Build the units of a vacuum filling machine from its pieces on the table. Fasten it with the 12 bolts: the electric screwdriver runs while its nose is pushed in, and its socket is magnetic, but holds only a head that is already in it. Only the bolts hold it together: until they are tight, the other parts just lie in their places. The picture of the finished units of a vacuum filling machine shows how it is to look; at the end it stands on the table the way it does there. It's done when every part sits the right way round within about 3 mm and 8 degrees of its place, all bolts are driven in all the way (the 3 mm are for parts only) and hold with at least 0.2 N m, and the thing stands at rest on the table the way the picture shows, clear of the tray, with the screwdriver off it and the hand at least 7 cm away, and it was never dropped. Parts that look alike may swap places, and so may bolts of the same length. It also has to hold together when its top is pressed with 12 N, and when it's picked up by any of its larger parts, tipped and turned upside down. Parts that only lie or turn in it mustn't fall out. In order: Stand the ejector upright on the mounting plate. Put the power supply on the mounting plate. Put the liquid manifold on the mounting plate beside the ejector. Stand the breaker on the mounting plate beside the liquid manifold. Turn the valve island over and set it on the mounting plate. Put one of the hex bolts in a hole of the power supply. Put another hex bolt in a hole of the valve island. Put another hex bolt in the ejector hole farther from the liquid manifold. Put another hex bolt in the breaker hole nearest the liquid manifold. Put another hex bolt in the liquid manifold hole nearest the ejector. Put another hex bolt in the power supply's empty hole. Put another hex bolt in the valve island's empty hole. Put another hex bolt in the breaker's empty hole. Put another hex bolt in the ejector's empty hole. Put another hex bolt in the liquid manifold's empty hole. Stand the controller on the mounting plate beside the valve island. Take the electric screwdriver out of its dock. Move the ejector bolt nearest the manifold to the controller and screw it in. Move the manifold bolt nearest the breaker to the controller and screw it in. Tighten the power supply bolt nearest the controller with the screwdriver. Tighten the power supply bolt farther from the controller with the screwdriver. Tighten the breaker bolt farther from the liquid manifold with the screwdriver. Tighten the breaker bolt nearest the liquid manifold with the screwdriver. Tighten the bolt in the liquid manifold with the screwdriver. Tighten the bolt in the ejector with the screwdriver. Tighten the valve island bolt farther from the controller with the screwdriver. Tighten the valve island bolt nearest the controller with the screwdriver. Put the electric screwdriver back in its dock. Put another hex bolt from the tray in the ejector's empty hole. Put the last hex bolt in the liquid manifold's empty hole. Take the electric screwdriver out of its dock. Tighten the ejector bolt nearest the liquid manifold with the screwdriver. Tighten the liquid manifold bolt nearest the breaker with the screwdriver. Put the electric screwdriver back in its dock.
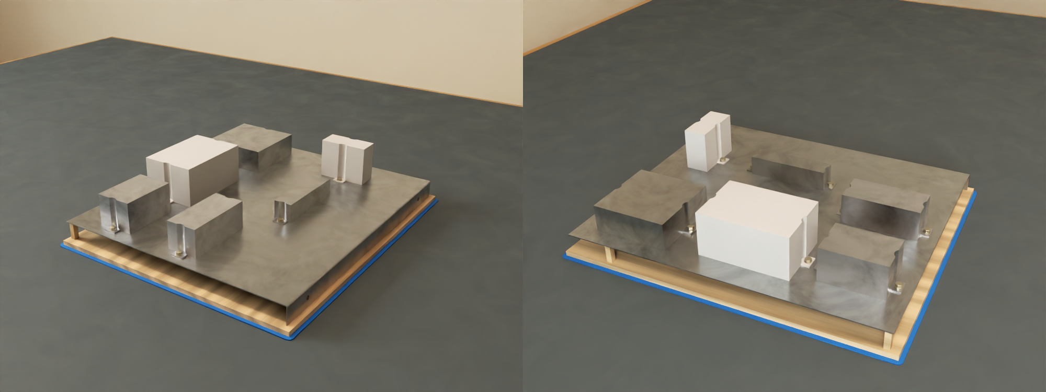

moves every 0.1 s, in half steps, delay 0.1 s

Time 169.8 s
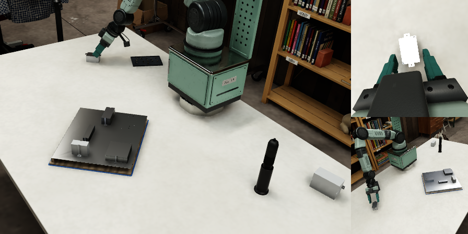C534 R419720698443582504507500600056e493603693

R484524501
R488516500
R494508501
hold
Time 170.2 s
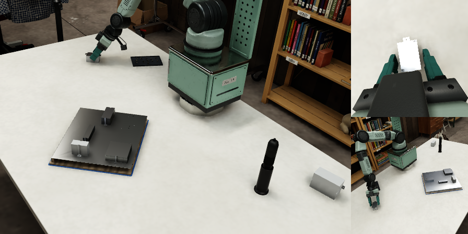C534 R416725698443582504507500600056e491607693

hold
R500500500502500500460
R500500500502500500460
R500500500500500500460
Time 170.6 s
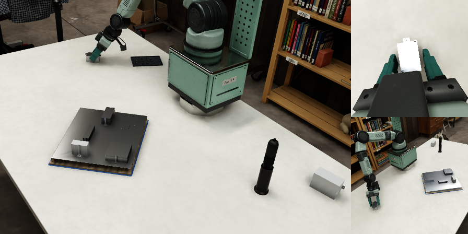C534 R416725698443582504507499600056e490607693

R500500500500500500460
R500500500500500500460
hold
hold
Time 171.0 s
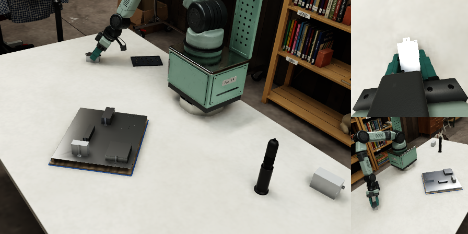C534 R416725698443582504507499600040e490607693

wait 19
R500498500
R500486500
R500470498500502500500
R503458484497504491500
R508458465495508481500
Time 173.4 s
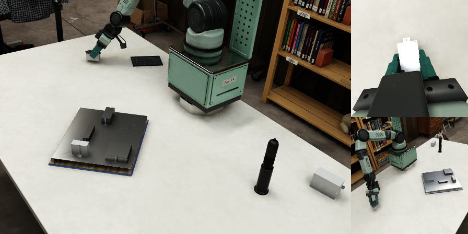C534 R416720697446584505508500600040e490601690

R515474436494514466500
R523496413492518452500
R524502399490520443500
R524502395488522443500
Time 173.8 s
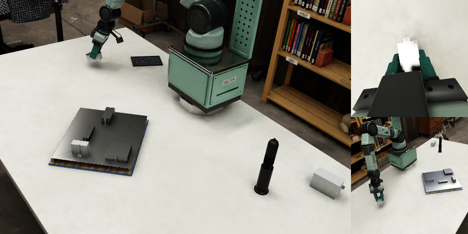C534 R420717680476597503521502598040e473590664

R525502391486524443500e437510394
R525502391484524442500
R524500395481522444500
R523500388477522445500
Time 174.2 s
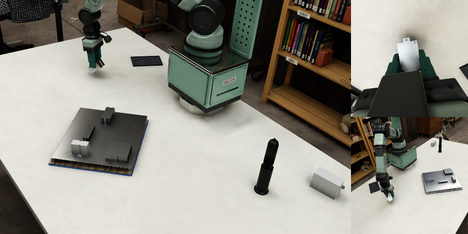C534 R425718657517598492538501592040e461594646

R523500392475522447500
R523498390473522447500
R520498406475518455500
R515502423480514464500
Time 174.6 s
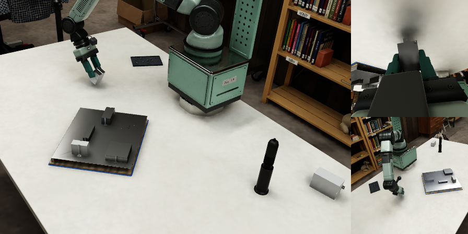C534 R430717635548582470552500585040e454607642

R509512457487510480500
R505522483493504491500
R501522496
R500516498500500500515
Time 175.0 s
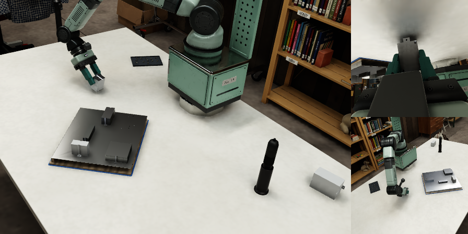C534 R431721629555575463556500583040e452615641

hold
R500502500
hold
hold
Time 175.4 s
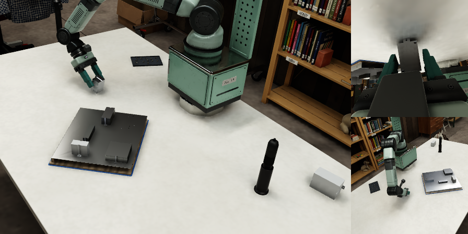C534 R431722629554576463556500583055e452616641

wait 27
R497494504
R491486507503500505500
R495486505513500518500
R507496495526500537500
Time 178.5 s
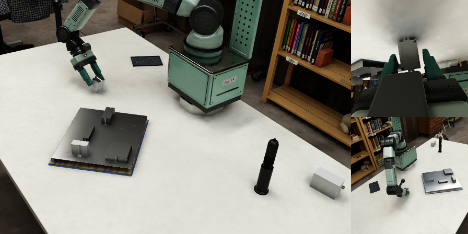C534 R430720630550580466556500583055e453611640

R514500490534500551500
R516500491537500555500
R518498489541500558500
R518496489541502558500
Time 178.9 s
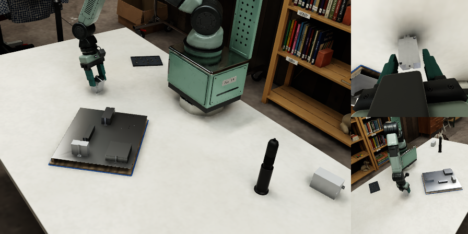C534 R434720627513599491556500583055e460589627

R518494489539500557500
R518492491539500557500
R516490489539500557500
R517488487541500558500
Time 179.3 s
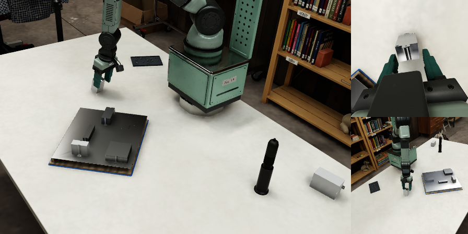C534 R438718624471594520556500583055e466584601

R516486491539502555500
R516486491539502555500
R509492495531500544500
R497504504518498523500
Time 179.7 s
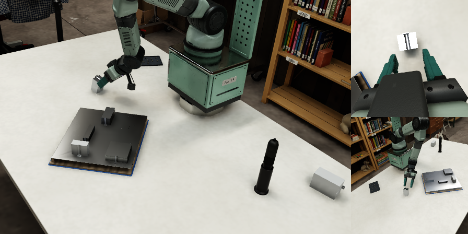C534 R440716622440568541557500582055e471599571

R493510507507500509500
hold
hold
hold
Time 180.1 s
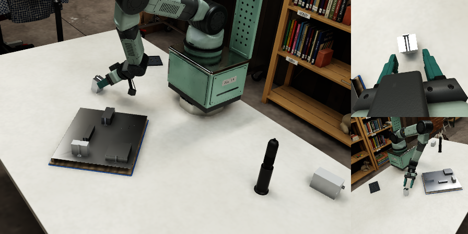C534 R440717623437565543557500582055e471603569

hold
hold
hold
R500500500
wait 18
R498502502
R493508505
R486512508502500500500
R482516511
R482518513
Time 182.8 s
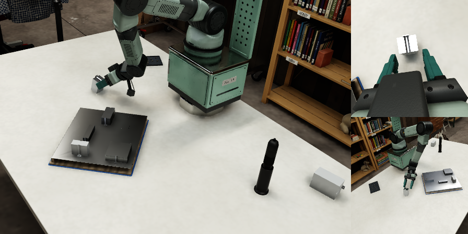C534 R438719624437564544557500582055e469606570

R484516511
R488512510
R493506505
hold
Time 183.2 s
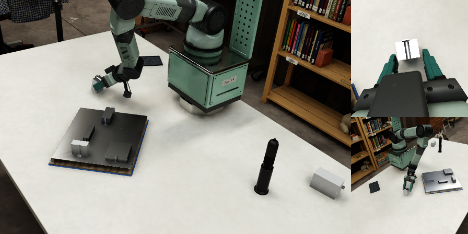C534 R434722627437564544557500582055e466608572

R500500500500500500460
R500500500500500500460
R500500500500500500460
R500500500500500500490
